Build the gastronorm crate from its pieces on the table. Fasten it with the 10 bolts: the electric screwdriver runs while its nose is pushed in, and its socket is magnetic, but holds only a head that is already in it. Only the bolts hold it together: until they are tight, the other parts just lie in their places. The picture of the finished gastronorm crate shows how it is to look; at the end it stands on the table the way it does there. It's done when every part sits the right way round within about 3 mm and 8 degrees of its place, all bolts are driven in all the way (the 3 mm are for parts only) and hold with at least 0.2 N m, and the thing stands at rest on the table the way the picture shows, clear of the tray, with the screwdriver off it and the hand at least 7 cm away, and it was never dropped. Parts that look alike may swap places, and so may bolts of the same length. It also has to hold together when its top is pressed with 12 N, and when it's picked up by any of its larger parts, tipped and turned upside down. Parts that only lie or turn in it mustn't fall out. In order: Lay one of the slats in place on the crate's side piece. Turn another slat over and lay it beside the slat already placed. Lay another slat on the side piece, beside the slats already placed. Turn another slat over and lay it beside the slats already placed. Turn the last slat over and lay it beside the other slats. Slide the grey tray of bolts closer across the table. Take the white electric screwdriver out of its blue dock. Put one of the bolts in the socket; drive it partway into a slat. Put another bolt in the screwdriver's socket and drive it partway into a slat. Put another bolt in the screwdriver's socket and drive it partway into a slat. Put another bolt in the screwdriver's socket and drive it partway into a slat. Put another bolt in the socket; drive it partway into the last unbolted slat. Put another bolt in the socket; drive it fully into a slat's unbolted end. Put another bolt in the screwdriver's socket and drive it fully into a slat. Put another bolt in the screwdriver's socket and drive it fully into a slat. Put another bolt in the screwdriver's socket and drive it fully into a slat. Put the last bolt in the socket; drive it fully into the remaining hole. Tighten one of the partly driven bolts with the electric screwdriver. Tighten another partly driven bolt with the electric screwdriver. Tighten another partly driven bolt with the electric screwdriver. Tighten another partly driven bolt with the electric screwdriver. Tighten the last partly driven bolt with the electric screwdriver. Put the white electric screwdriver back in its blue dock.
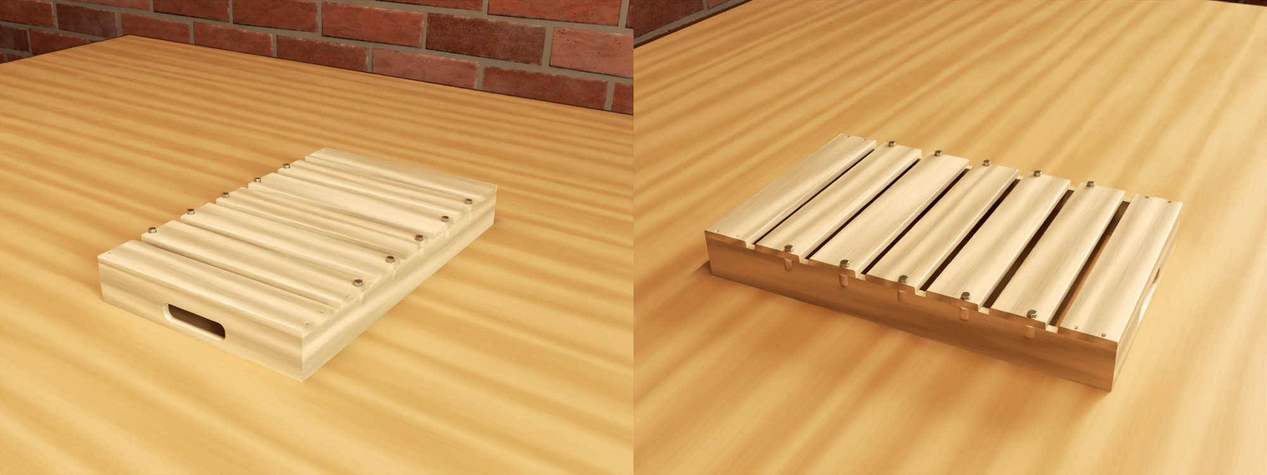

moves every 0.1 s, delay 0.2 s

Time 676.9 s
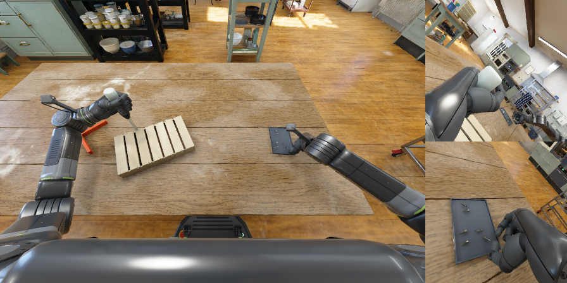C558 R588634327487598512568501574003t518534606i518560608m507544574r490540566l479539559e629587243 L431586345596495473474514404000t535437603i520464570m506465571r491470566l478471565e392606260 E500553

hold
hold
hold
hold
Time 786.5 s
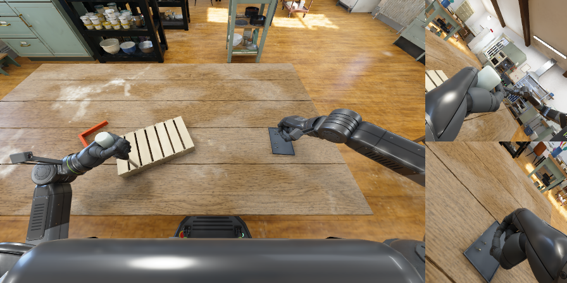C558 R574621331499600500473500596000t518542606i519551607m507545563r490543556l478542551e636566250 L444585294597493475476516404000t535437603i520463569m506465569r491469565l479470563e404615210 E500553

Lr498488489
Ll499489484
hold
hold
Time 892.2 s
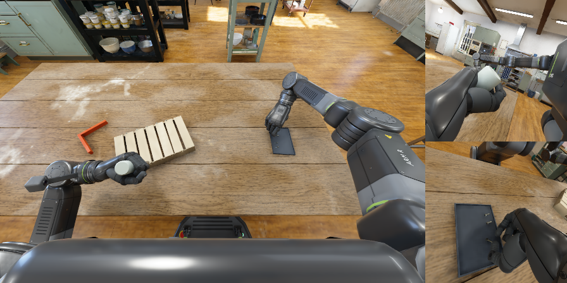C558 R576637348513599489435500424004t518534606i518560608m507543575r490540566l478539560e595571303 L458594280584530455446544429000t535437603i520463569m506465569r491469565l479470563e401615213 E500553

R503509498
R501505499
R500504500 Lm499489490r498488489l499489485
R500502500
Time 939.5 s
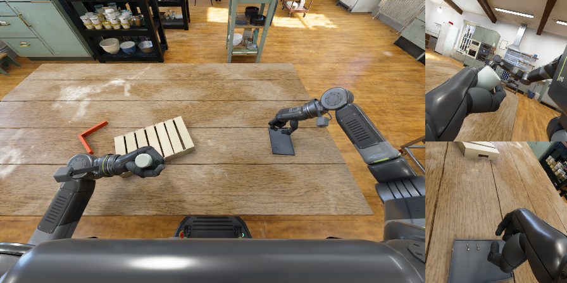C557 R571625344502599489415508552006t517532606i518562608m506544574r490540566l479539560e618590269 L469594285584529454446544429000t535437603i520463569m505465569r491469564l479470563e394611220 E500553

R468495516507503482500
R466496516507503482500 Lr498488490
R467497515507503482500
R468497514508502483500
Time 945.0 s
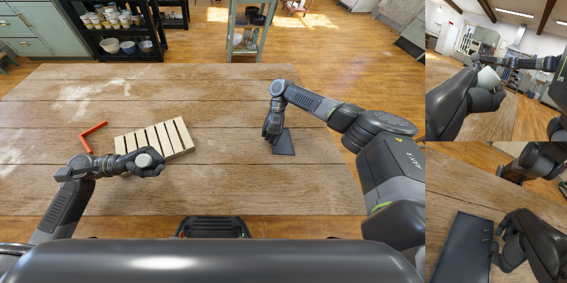C558 R570635338515599492466498406006t517532606i518562608m506544574r490540566l479539560e600570300 L469594285584529454446544429000t535437603i520463569m505465569r491469564l479470563e394611219 E500553

R503503499
R505506498
R507508498
R508510498
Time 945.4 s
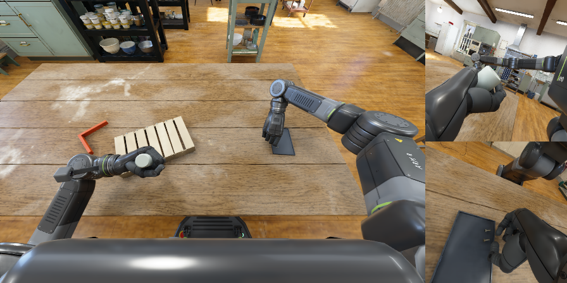C558 R571636338515599492466498406006t517532606i518562608m506544574r490540566l479539560e600571300 L469594285584529454446544429000t535437603i520463569m506465569r491469564l479470563e394611219 E500553

R507510498
R504508499 Lm500489490r499488490
R502506499
R501504499
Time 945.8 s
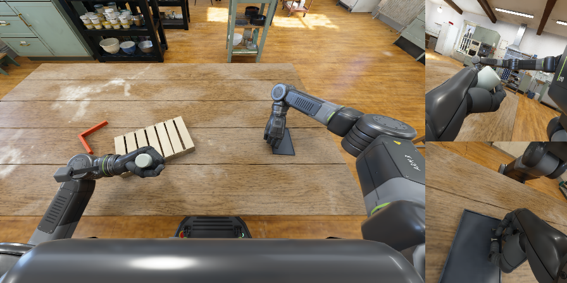C558 R574640337515599492466498406006t517532606i518562608m506544574r490540566l479539560e600573299 L469594285584529454446544429000t535437603i520463569m506465569r491469564l479470563e394612219 E500553

R501503499
hold
Rt500499501
Ri499501500
Ll499489485
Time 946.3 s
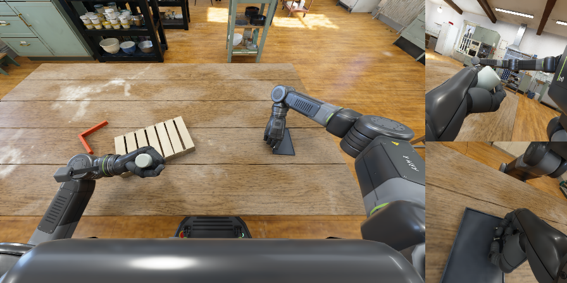C558 R573640334515599493465498406005t517533605i518561608m506544574r490540566l479539560e599572296 L468593282584529454445544429000t535437603i520463569m506465569r491469565l479470563e393610217 E500553

Rt500499502
hold
R500502499t500498502
R500503499t500499501 Lm499489490
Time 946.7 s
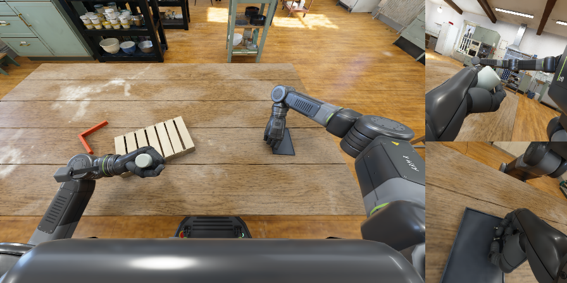C558 R573640334515599493465498406006t518533606i518562607m506544574r490540566l479539560e599572296 L468593282584529454445544429000t535437603i520463569m506465569r491469565l478470563e393610217 E500553

Rt500502499i500497499m500500499r500500499l500500499 Lr498488490
R500501499t500505498i501495498m500500497r500500497l501500497
Rt500506498i501494498
R500502499m500500497r500500497
R501505500m500500497r500500497l501500497
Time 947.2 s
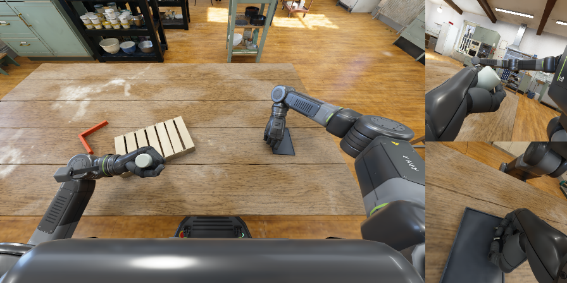C558 R573640334515599493465498406001t518535604i518559606m506544572r490540564l479539558e599572296 L468593282584529454445544429000t535437603i520463569m505465569r491469565l478470563e393610217 E500553

R501505500t500501501i500499500m500500497
R501505499t500502501i500498500m500500497r500500497 Lr499488489
Rm500500497r500500497l500500498
R501504499t500502501i500498501m500500497l500500498
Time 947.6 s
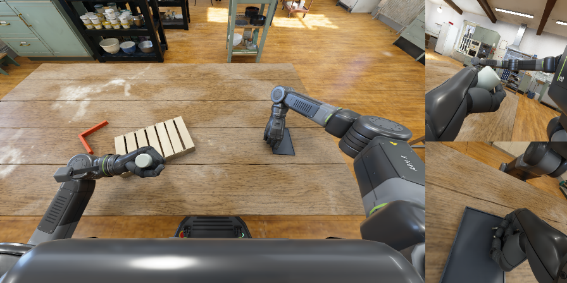C558 R573641334515599492465498406000t518539603i519556605m506544569r490540561l480539555e599572296 L468593282584529454445545429000t535437603i520463569m505465569r491469565l478470563e393610217 E500553

R501503499m500500497r500501497
Ri500498501m500500497l500501498
Rt500502500i500498500m500501498
Rm500501498r499501499 Li500491487l500489484
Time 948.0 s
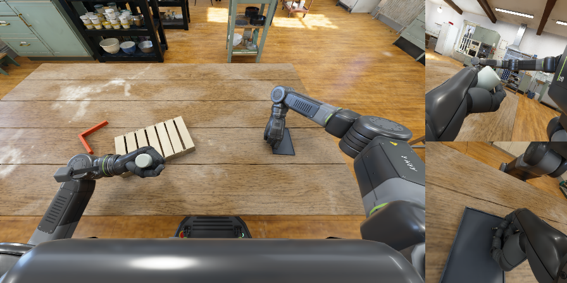C558 R573641334515599492465498406000t518541603i519555605m506544565r491541558l479539553e599572296 L468593282584529454445544429000t535437603i520463569m505465569r491469564l478470563e393610217 E500553

R501503500t500503500i500498500l500501499
Rr499501499
Rr500502499
Ri500497500l500501500 Li501491487m500489491
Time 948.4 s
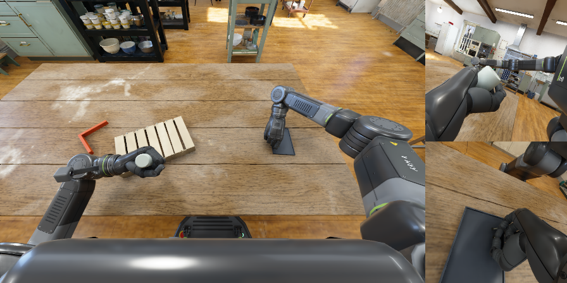C558 R573641334515599492465498406000t518541603i519555605m506545563r490542556l479541551e599572296 L468593282584529454445544429000t535437603i520463569m505465569r491469564l479470563e393610217 E500553

Rt500500501i500499501m500500501r500501500
Rm500500502r500499502l500500502
Rm500500503r500499503
Ri500499500l501499502
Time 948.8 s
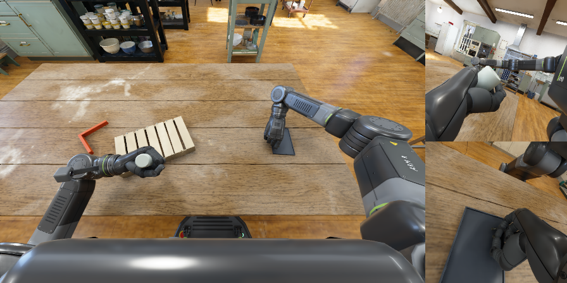C558 R573640334515599492465498406000t518541604i519555606m506545563r490543556l478542551e599572296 L468593282584529454445545429000t535437603i520463569m505465569r491469564l479470563e393610217 E500553

Rm500499502
hold
Rl500500501
Rm500500501
hold
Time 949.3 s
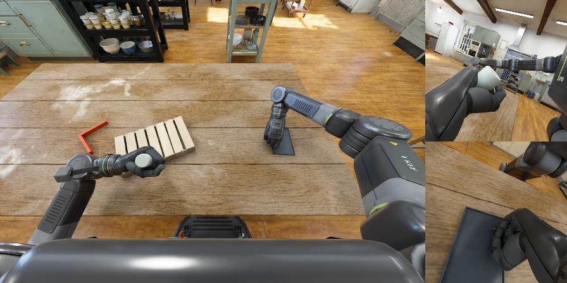C558 R573640336515599493466498406000t518541604i519555606m506544567r490542559l478541554e599572298 L468593283584529455446544428000t535437603i520463569m505465569r491469564l479470563e394610217 E500553

Rr500499501
Lr498488490
hold
hold
Lm500489490
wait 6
Ll499489485
hold
Lr499488489
hold
hold
Li501491486
hold
hold
R501503499 L503496501
R501501499 L507492503500501500500
R500496500 L513486507498502499500
R499490500501501499500 L520479511496504498500
R494485501503503498500t500502500i500498500 L527472514494506497500
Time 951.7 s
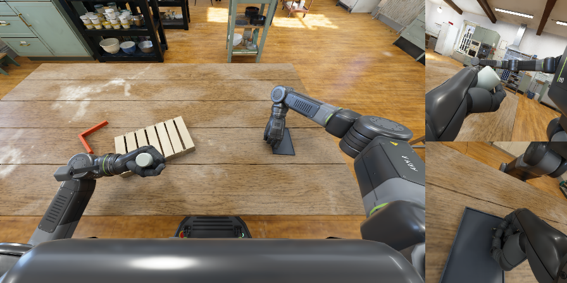C558 R573640334515599492465498406000t518541604i519554606m506544567r490541560l478541554e599572296 L469591283584528453445544429000t535437603i520463569m506465569r491469564l478470563e393611221 E500553

R487484502505505497500t500503499i500497499m500500499r500501499l500500499 L533468516492506496500
R479486504507508495500t500504499i501496499m500501498r500501498 L536467518490506495500
R474490505510511494500t500505498i501495498l500501498 L537466518489505496500
R470494506512513493500m500501498r500501498 L538467519487504497500l500489484
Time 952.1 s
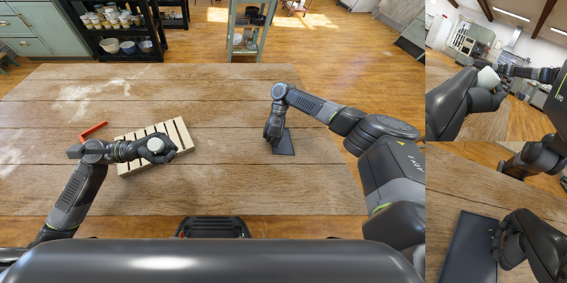C558 R570636338519598496461504408000t518541605i519554607m506544566r490542559l478541554e601571299 L482581291581518444442540429000t535437603i520463569m506465569r491469564l478470563e397615242 E500553

R468495507512514493500m500500498r500501498l500501498 L539467518486503498500
R468494507511515494500i501495497m500500498e492496507 L540469517485501498500i501491487
R468494507511516495500t501506497 L541471515484500498500r499488490
R469494508510516496500 L542472514485498498500
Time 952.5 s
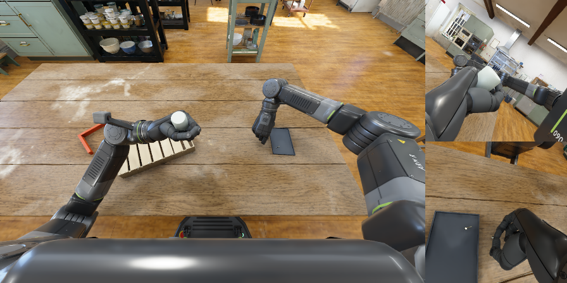C558 R558634341529595507446522419000t518541605i519554607m506545564r490543557l478542552e599570301 L497567298577502436438529427000t535437603i520463569m506465569r491469564l479470563e405615262 E500553

R470493508509517497500 L544472514486497498500
R471492509508518498500 L544471514489495496500
R472492510507518500500r499500499 L544471514491494494500
R475493511506518501500 L543471512494493492500
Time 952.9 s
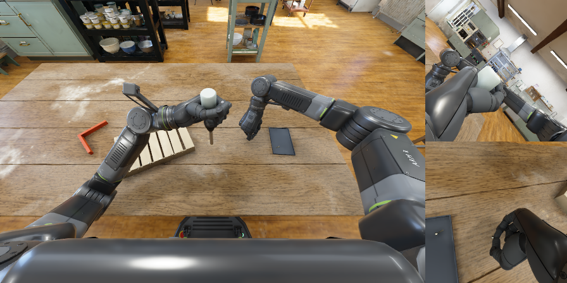C558 R546631345537592512431536438000t518541606i519554607m506545563r490543556l478542551e594569303 L515555305578486438440515421000t535437603i520463569m506465569r491469564l479470563e415612277 E500553

R476493510505519502500 L542471511497493490500
R478493509503519504500 L539472509500493489500m499488491e539496518
R478493509502519505500 L536475507501493489500e533493517
R481494509501519505500 L528480505502494491500l499489485
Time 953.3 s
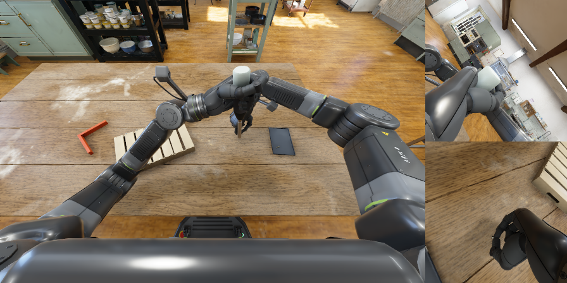C558 R536629349539592508416539461000t518541606i519554607m506545563r489543556l478542551e590570305 L533544310579472446449516416000t535437603i520463569m506465569r491469564l479470563e431611286 E500553

R482496508500518506500e496500502 L519486503502496494500
R484496508499518507500 L510491502
R486495508498518507500 L504496501501499499500r498488490
R488495507498518508500 L500498500
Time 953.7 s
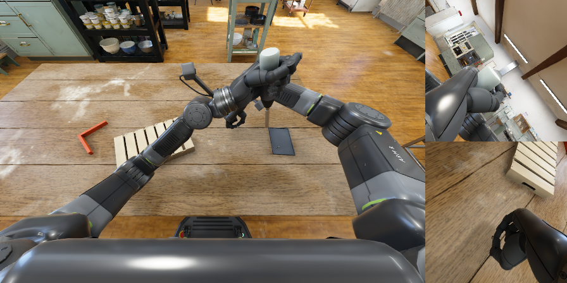C558 R527627353532595499406531485000t518541606i519554607m506545563r489543556l478542551e588570306 L543537312579464450456523413000t535437603i520463569m505465569r491469564l478470563e440609290 E500553

R489496506498518508500 L499499499500499500500
R491497506497518508500
R491496506496518508500
R492497506496517508500 Lm500489490
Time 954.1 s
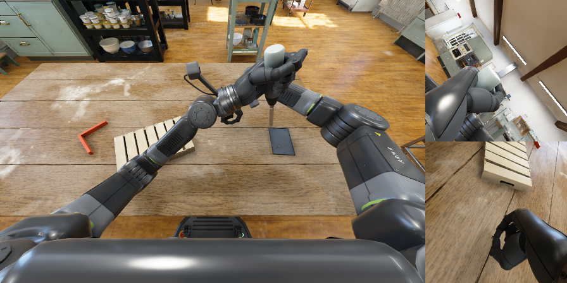C558 R522626356520597488403521509000t518541606i519554607m506545563r489543556l478542551e589572305 L544536312579463451457524413000t535437603i520463569m505465569r491469564l478470563e441610289 E500553

R493497505496517509500
R494497505496517509500
R494498504495517509500
R495498504495517509500
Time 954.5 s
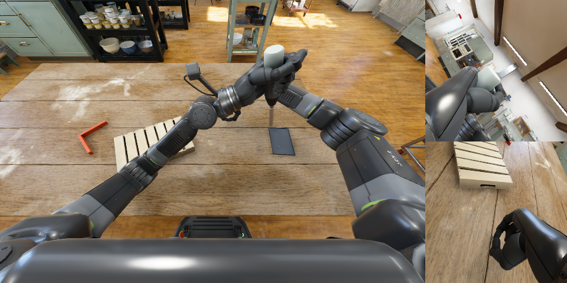C558 R519625358504598479406511532000t518541606i519554607m506545563r489543556l478542551e590575303 L544536312579463451457524413000t535437603i520463569m505465569r491469564l478470563e441610289 E500553

R496498503495517510500
R497498502495516510500e510506492
R497499501495516510500
R498499501495516510500 Lr499488490
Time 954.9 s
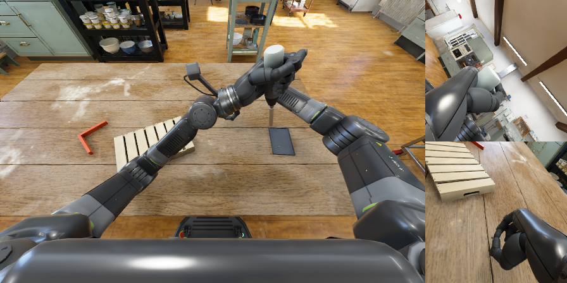C558 R517624360485595473415501553000t518541606i519554607m506545563r489543556l478542551e593578300 L544536312579463451457524413000t535437603i520463569m505465569r491469564l478470563e441610289 E500553

R498499501494516510500
R499498500494515510500
R499498499494516510500
R500498499494516510500
